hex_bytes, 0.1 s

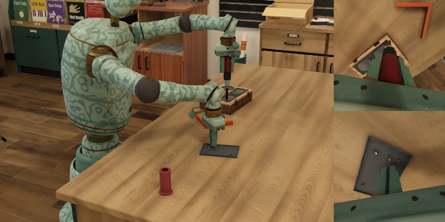R 159 824 1683, 1 100 1, -37 0 93, 5. L 256 635 2047, 0 100 1, -100 0 -6, 31. Base. Camera 855, -1 38 93, 100 3 0

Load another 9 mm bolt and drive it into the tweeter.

7C77FF7D68027CF800DD1800800800800800800D55800800800
